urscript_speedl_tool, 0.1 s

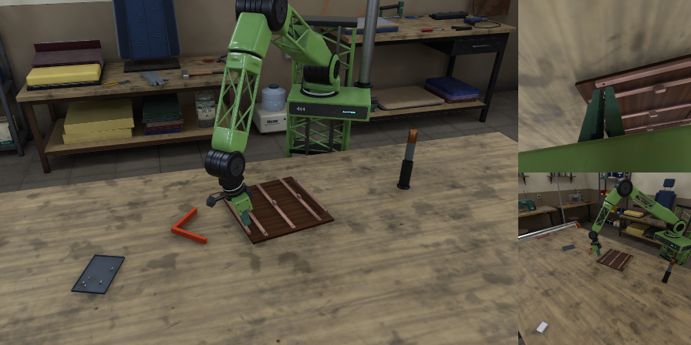R -45 832 1111, 24 97 11, -41 0 91, 6. Base. Camera 874, 0 50 87, 100 1 0

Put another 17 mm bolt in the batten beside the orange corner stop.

speedl(in_tool([0.014, -0.001, 0.021, 0.00, 0.00, 0.00]), a=5)
rq_move(255)
set_base([0.000, 0.000, 0.00])
